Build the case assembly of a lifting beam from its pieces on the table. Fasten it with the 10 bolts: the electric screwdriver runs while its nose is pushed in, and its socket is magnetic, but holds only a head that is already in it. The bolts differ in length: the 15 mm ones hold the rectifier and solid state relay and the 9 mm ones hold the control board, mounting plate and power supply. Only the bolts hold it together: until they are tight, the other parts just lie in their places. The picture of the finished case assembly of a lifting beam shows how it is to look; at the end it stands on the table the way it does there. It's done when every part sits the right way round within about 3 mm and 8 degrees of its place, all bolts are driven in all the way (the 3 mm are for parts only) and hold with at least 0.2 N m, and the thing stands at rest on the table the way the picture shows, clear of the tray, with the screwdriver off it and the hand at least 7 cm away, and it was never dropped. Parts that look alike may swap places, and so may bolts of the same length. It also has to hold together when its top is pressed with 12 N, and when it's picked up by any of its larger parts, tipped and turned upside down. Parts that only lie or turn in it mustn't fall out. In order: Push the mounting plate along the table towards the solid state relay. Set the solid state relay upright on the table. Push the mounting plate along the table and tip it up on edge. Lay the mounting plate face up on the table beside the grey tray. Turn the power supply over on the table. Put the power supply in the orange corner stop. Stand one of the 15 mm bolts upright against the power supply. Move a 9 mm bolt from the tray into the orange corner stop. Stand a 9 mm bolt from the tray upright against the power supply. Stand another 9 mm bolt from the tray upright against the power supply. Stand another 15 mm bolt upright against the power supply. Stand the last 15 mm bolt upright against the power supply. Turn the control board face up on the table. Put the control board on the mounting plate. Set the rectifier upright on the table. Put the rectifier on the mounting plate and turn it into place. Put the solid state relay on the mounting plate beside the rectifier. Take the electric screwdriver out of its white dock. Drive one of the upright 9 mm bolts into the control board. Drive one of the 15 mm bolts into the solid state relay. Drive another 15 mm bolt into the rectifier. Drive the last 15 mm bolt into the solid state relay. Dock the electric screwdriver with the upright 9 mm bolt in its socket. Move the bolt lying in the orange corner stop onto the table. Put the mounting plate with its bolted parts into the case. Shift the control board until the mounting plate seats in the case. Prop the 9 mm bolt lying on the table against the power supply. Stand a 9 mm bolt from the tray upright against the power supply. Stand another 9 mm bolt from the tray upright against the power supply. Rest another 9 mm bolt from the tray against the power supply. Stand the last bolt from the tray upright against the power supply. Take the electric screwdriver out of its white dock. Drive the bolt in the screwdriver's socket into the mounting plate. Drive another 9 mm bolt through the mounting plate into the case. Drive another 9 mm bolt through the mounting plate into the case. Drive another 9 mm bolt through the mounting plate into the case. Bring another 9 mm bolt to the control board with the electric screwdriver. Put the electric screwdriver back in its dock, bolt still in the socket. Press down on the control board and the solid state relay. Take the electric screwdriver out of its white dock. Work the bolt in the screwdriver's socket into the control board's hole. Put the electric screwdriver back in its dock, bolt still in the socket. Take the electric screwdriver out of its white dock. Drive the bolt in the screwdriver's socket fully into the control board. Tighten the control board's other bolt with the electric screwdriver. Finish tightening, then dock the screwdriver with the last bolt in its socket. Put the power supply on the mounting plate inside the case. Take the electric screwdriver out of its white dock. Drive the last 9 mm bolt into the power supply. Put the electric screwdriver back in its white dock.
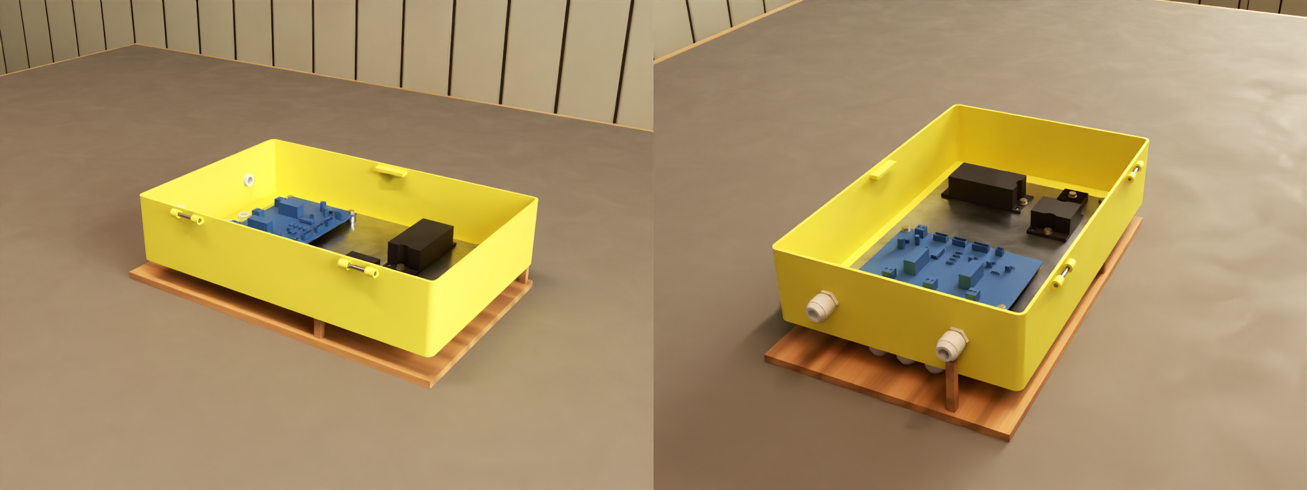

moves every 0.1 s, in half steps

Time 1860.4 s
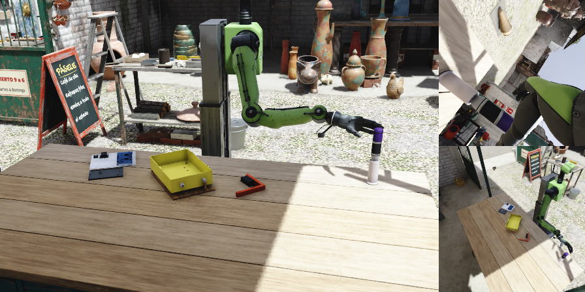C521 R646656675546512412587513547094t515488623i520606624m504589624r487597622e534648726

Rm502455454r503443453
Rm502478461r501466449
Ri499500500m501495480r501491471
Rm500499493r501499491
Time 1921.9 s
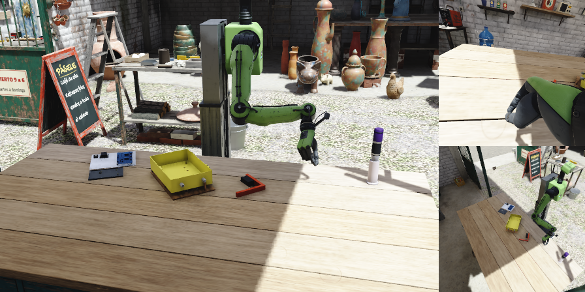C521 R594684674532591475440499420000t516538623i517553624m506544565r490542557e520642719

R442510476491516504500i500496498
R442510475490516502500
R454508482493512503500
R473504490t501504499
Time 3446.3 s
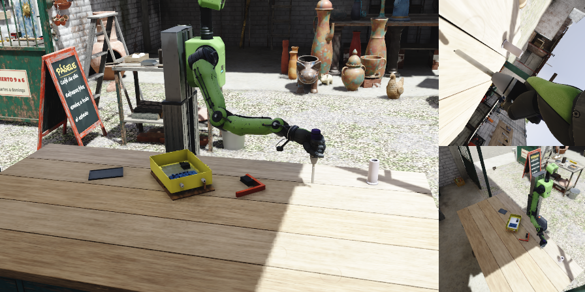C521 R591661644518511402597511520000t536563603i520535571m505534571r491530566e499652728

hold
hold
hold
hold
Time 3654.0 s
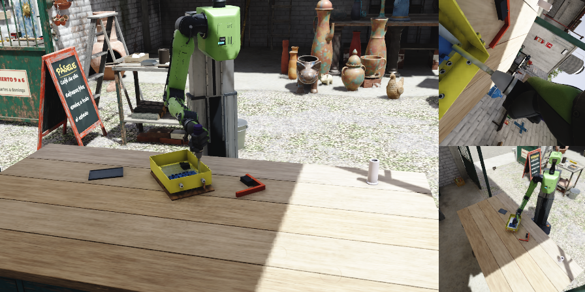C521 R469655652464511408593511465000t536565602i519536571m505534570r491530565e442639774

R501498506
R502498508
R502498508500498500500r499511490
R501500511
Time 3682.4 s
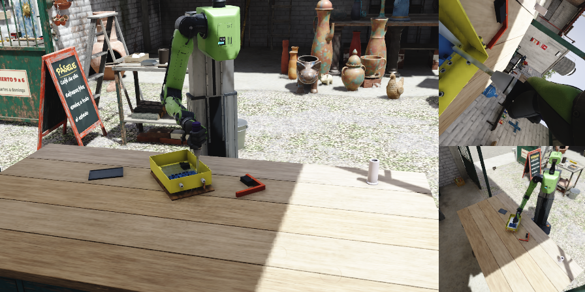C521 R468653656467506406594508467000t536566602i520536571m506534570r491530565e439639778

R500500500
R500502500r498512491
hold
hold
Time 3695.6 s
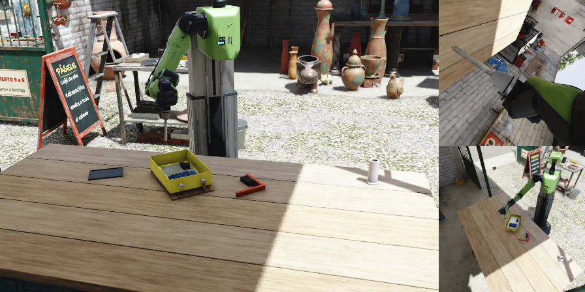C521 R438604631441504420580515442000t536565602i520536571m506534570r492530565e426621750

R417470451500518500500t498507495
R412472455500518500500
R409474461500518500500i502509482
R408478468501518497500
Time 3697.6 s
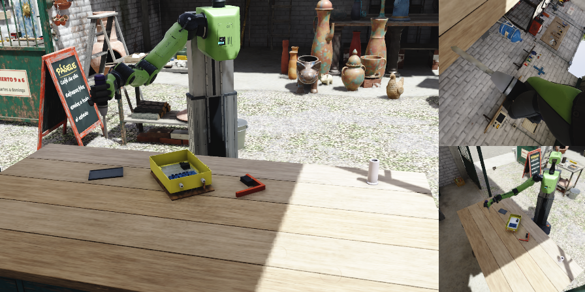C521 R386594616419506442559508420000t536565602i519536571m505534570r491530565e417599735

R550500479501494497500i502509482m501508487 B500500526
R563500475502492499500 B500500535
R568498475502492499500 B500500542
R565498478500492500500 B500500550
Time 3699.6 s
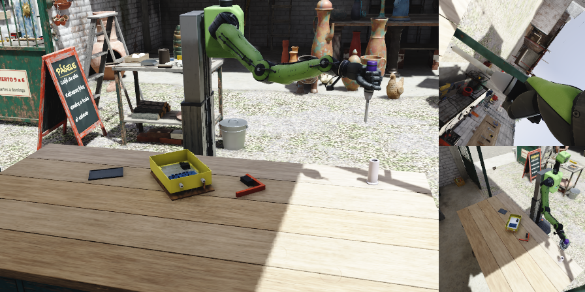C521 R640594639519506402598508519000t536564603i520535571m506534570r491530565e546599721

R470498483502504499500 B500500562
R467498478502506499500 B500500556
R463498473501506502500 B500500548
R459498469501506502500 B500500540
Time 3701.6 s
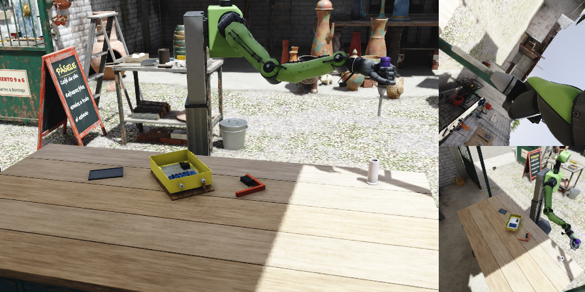C521 R654594651526506404596508526000t535564602i520535571m506534570r491530565e554598722

R495500498t498503498r499512491
R495500498t499502499
R496500502503500501500
hold
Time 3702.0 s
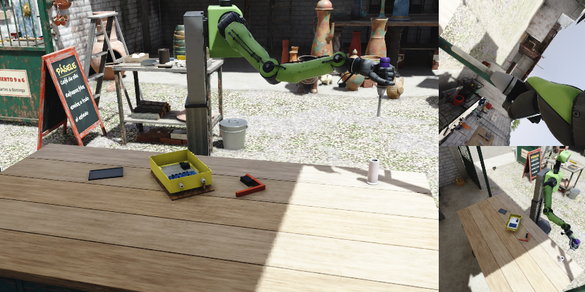C521 R653594650525506403596508526000t536564602i520535571m506534570r491531565e554598722

hold
hold
hold
R500504504
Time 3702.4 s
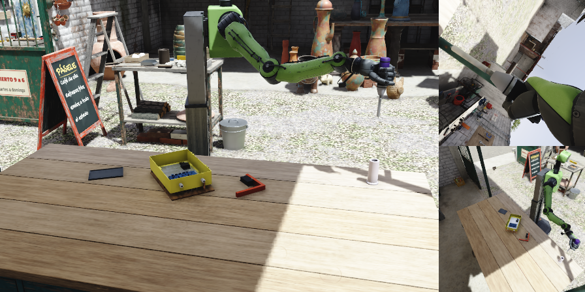C521 R653594650525506403596508526000t536564602i520535571m506534570r491531565e554598722

R500514504e500516500
R500528504e500530500
R500540504e500544500
R500548504e500554500
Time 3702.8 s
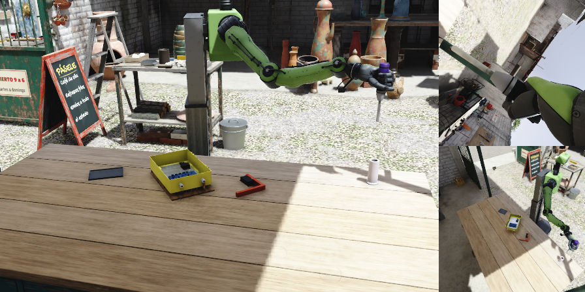C521 R653600650526506404596508526000t536564602i520535571m506534570r491531565e553603722

R500558504m500508487e500564500
R500564504e500574500
R501570506e503582501
R500572504i502510484e502590499
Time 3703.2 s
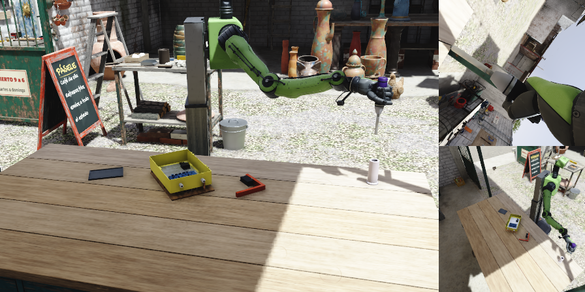C521 R653614650527507404596508527000t536564602i520535571m506534570r491531565e553614722

R500572504e504598498
R500568504e505602497
R500564504r499511490e506606495
R500556504e506604495
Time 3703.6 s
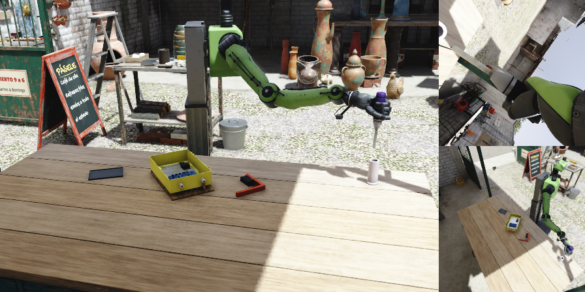C521 R653628650528507404596508528000t536564602i520535571m506534570r491530565e553625723

R501546506e506598495
R503534505e508588494
R502520504e508574494
Re506556495
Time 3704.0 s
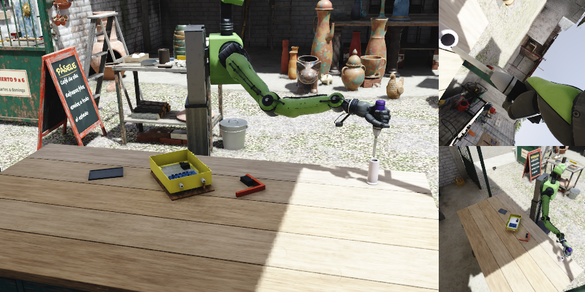C521 R653635650527507404596508527000t536564602i520535571m506534570r491530565e553634722

Re505540496
Re503524496
Re502516499
Re502518499
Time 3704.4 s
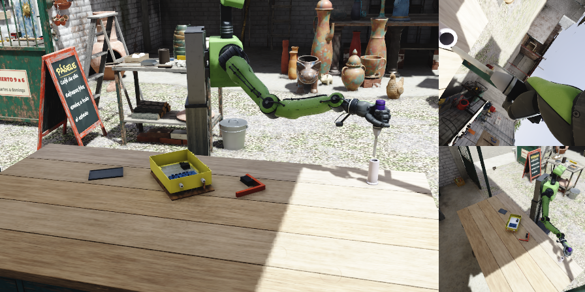C521 R653634650526506404596508527000t536564602i520535571m506534570r491530565e553637722

R500502504e502518499
hold
R503502507500498500500
R505502511
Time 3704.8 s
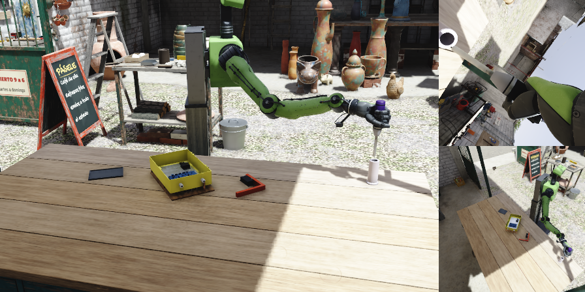C521 R654635650527506404596508527000t536564602i520535571m506534570r491530565e553637722

hold
hold
hold
Rm500509488
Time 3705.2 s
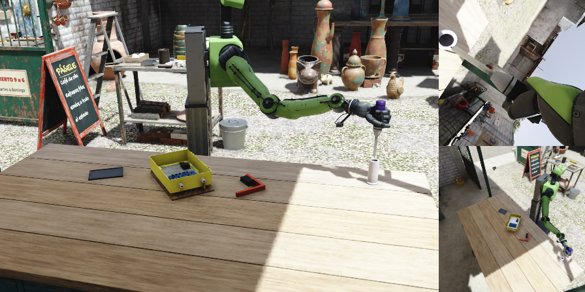C521 R654635650527506404596508527000t536564602i520535571m506534570r491530565e554637722

hold
hold
hold
hold
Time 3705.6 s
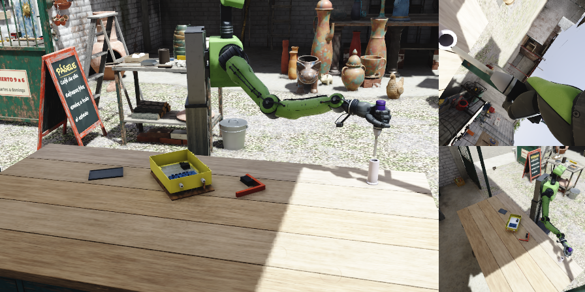C521 R654635650527506404596508527000t536564602i520535571m505534570r491530565e554637722

hold
hold
hold
hold
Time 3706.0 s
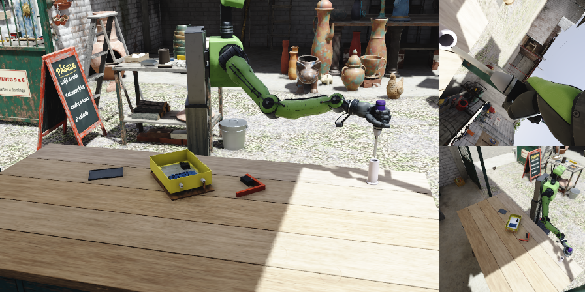C521 R654635650527506404596508527000t536564602i520535571m505534570r491530565e554637722

hold
hold
hold
hold
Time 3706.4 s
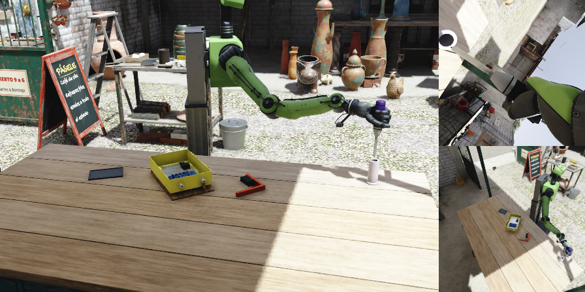C521 R654635650527506404596508527000t536564602i520535571m505534570r491530565e554637722

hold
hold
hold
Rr500512491
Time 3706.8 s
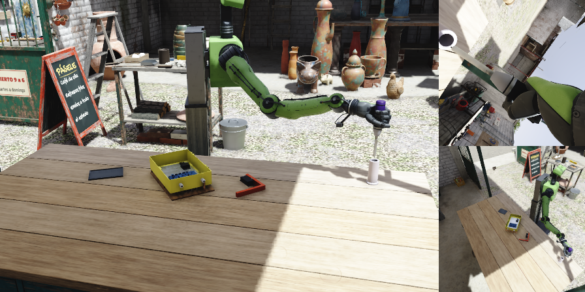C521 R654635650527506404596508527000t536564602i520535571m505534570r491530565e554637722

hold
hold
hold
hold
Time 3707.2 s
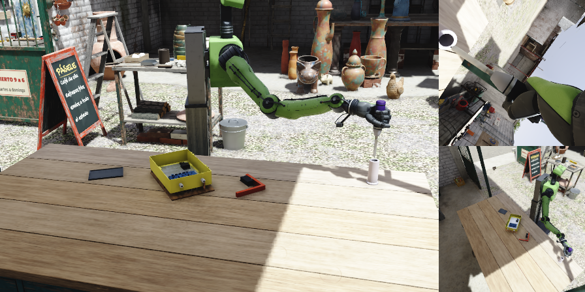C521 R654635650527506404596508527000t536564602i520535571m505535570r492531565e554637722

Rr499511491
hold
hold
hold
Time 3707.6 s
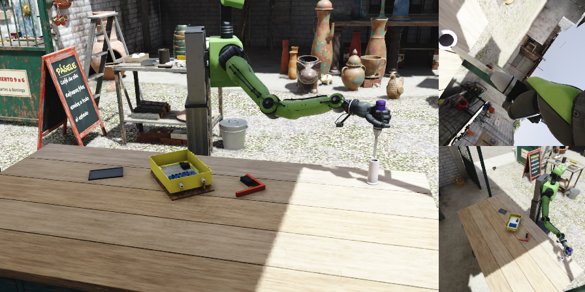C521 R654635650527506404596508527000t536564602i520535571m505535570r491531565e554637722

hold
Rr498511490
hold
R503500505
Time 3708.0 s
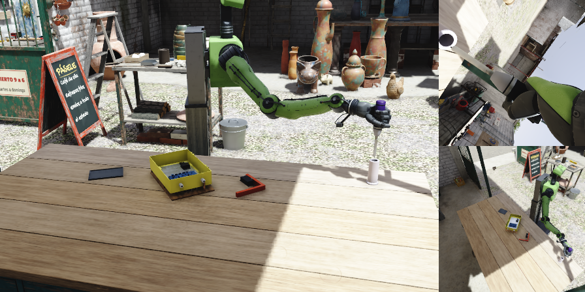C521 R654635650527506404596508527000t536564602i520535571m505534570r491530565e554637722

R505504506502498499500
R508512507
R505518506502496499500
R503526505
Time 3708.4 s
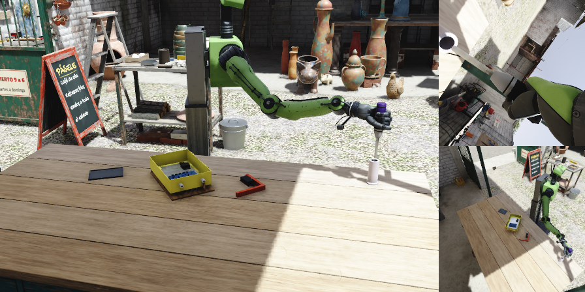C521 R655638651529506404595507529000t536564602i520535571m505534570r491530565e554638723

R503540505503496501500
R503550505503494501500r499512491
R503556505501494502500m500508487
R502554504501494502500
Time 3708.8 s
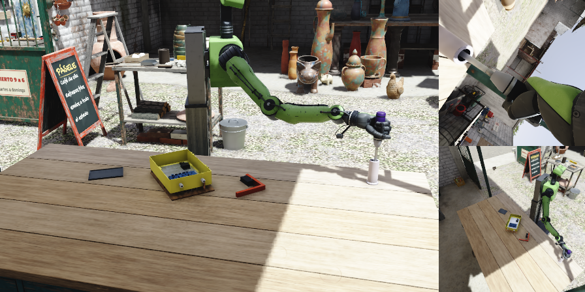C521 R656648651532506405594508532000t536564602i520535571m505534570r491531565e555640725

R501552506502494499500
R501546506r500511490
R500542504503496501500
R500536504
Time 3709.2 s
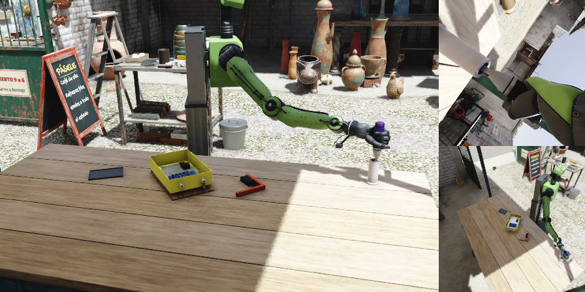C521 R657658651534506406593507535000t536564602i520535571m505534570r491530565e557641727

R498530505501498502500
R498520505
R500514504
R500510504
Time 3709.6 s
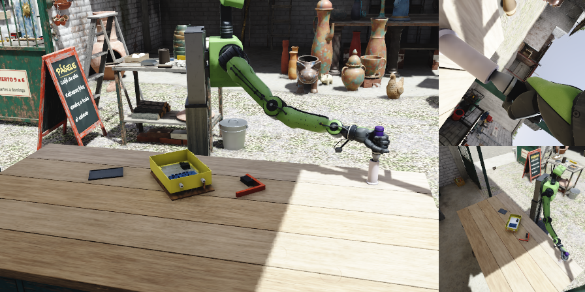C521 R657661651535506407593507536000t536564602i520535571m505534570r491530565e558641728

R500514504503498501500
Rr499512491
R501516502
hold
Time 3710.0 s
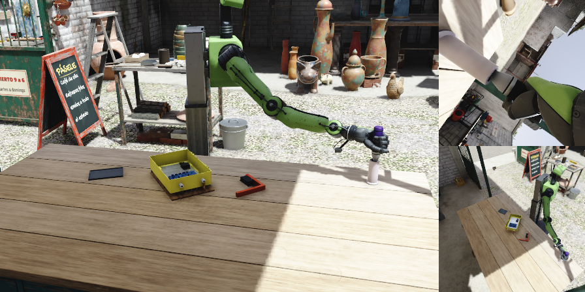C521 R656661651535506407593506536000t536564602i520535571m505534570r491530565e558641728

hold
hold
hold
R502516499499500503500t499501500i500502497m500503496r499505496
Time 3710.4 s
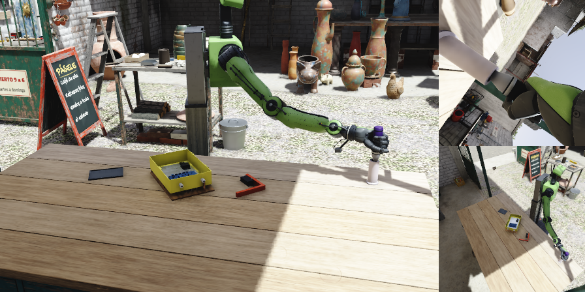C521 R656661651536506407593506536000t536564602i520535571m505534570r491530565e558641728

Rt499494507i500498510m500504502r499504497
Rt494471521i501511539m500510525r499503510
Rt491448522i503544553m499532546r498523544
Rt484444514i504569540m499561547r497554554
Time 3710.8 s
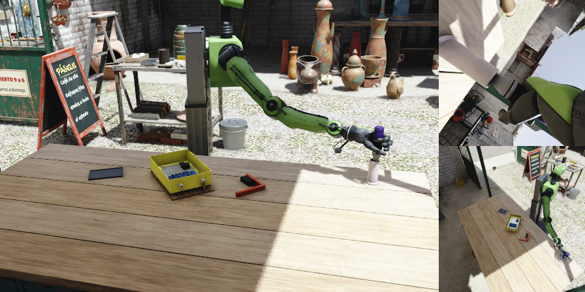C521 R657663652535507407593507536016t530526625i521561622m505553609r489539597e558641729

Rt486456502i500555514r498567540
Rt492475497i499529497r499548513
Rt493484496i498509498m500516500
Rt496492498m500511500r500512498
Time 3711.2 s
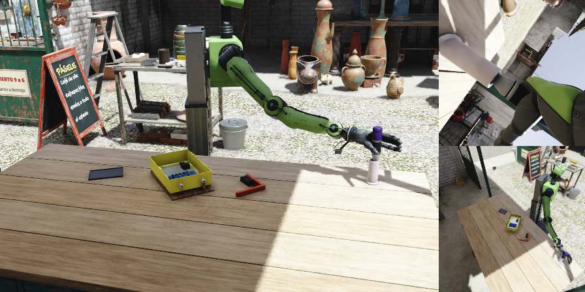C521 R657663652536506407593507536096t517489624i521603625m504601626r488598623e559641729

R500502500i500503499r500509498
hold
hold
R498498505500498500500
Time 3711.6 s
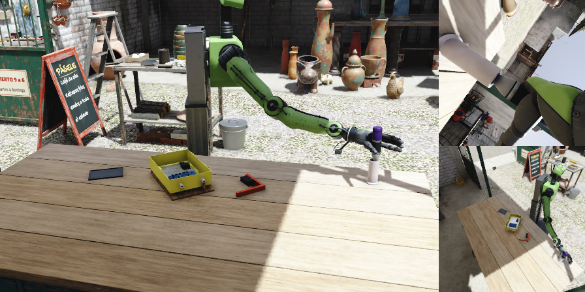C521 R657663652536506407593508536096t515488623i521606624m504606626r488607622e559641729

R498496510
R497494517500496500500
R495490527500494500500
R489488538500490500500
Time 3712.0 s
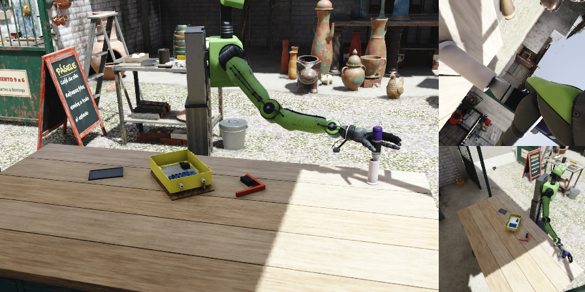C521 R656662656539506408592508539096t515488623i521606624m504606626r488607622e554644728

R485484547500488500500
R477484555500486500500
R473482559500486500500
R468480555499484498500
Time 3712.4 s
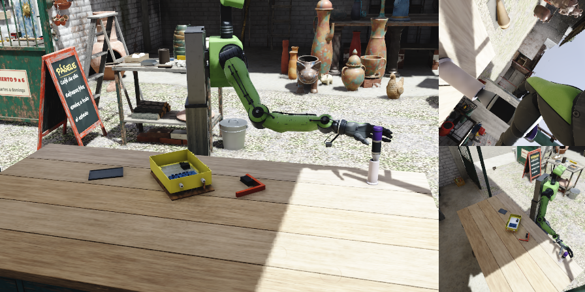C521 R651659667547506412588508548096t515488623i521606624m504606626r488607622e541649724

R469482548499484498500
R471488542500484500500
R479492534500486500500
R489496519
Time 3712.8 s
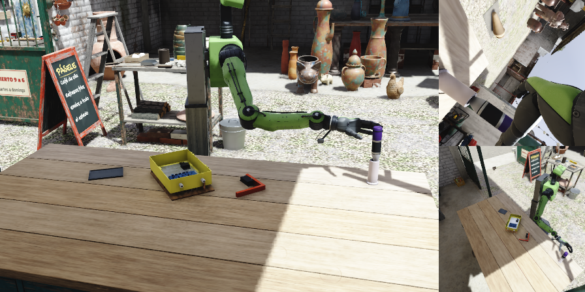C521 R646656676556506418582507557096t515488623i521606624m504606626r488607622e529647718

hold
hold
R500500500
hold
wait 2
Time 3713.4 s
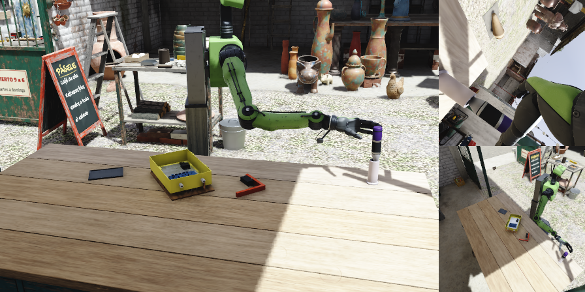C521 R646656676557506418582507557096t515488623i521606624m504606626r488607622e528646718

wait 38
Rm500499500
Ri499500500m500482499r500492501
Ri497500500m500455486r500462496
Ri495500499m501444462r502437471
